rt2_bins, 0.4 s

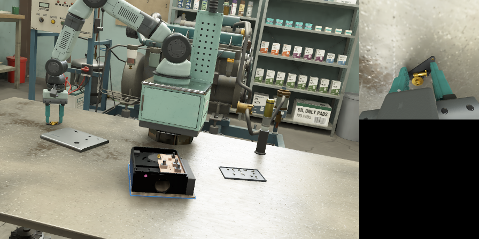R 115 -482 19, 0 0 -100, -56 83 0, 42. Camera 1536 284 501, -95 -16 -26, -20 97 14

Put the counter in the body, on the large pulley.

0 127 128 127 128 128 128 154
